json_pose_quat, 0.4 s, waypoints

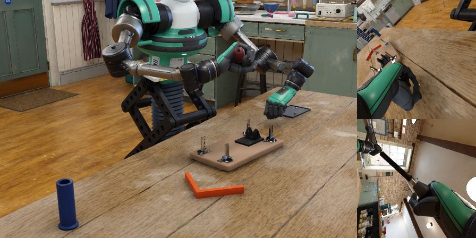R 669 -191 303, 75 64 -17, -40 64 66, 0, tips 36 62 103, 20 36 70, 5 35 71, -9 30 67, -21 29 66. L 496 102 20, -7 1 -100, 15 99 0, 0, tips 18 -40 105, 19 -54 107, 7 -44 67, -10 -41 59, -22 -40 54. Base. Camera 1612 -1289 594, -73 60 -31, 64 77 -1
{"right": {"position": [0.669, -0.191, 0.303], "rotation": [0.485, 0.012, 0.763, 0.426], "gripper": 0.000, "thumb": [0.036, 0.062, 0.103], "index": [0.020, 0.036, 0.070], "middle": [0.005, 0.035, 0.071], "ring": [-0.009, 0.030, 0.067], "little": [-0.021, 0.029, 0.066]}, "left": {"position": [0.496, 0.102, 0.020], "rotation": [0.035, -0.077, -0.996, -0.005], "gripper": 0.000, "thumb": [0.018, -0.040, 0.105], "index": [0.019, -0.054, 0.107], "middle": [0.007, -0.044, 0.067], "ring": [-0.010, -0.041, 0.059], "little": [-0.022, -0.040, 0.054]}, "base": [0.000, 0.000, 0.000]}

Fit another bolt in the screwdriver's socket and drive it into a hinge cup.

{"right": {"position": [0.669, -0.191, 0.304], "rotation": [0.484, 0.012, 0.765, 0.425], "thumb": [0.035, 0.065, 0.102], "index": [0.021, 0.045, 0.058], "middle": [0.005, 0.042, 0.054], "ring": [-0.011, 0.041, 0.051], "little": [-0.022, 0.039, 0.045]}, "left": {"position": [0.497, 0.102, 0.035], "rotation": [0.038, -0.037, -0.998, -0.024], "thumb": [0.018, -0.041, 0.105], "index": [0.019, -0.053, 0.106], "middle": [0.007, -0.044, 0.066], "little": [-0.021, -0.040, 0.054]}}
